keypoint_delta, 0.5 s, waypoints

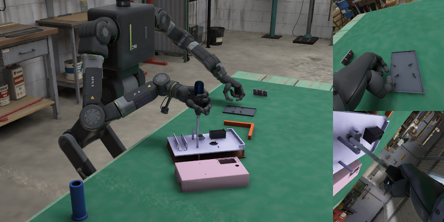R 128 538 1361, 27 11 -96, 95 15 29, 0, tips 17 48 122, 23 58 124, 5 51 124, -10 37 75, -23 36 72. L 327 689 1859, 2 93 -35, -100 0 -4, 3, tips 18 -34 106, 18 -60 108, 6 -43 74, -10 -40 66, -22 -39 59. Base. Camera 719, 0 37 93, 100 1 0

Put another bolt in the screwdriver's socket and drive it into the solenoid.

R502501504495500498504501500t500505498i500498500m500497499r500504491l501503487 L500500500505500499496500499t499500500i500500500m500499500r500500500l500500500 B500500500
